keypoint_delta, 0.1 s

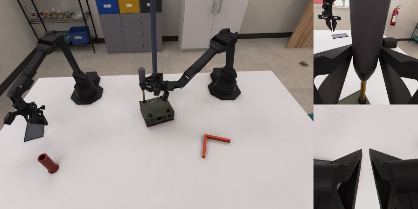R -602 718 578, 22 98 1, 54 -12 -83, 11. L -92 593 744, -98 9 19, 19 -1 98, 35. Camera 810, -2 71 70, 100 2 0

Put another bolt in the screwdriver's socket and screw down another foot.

R465506491482502497481504496 L500500500498500490502500510
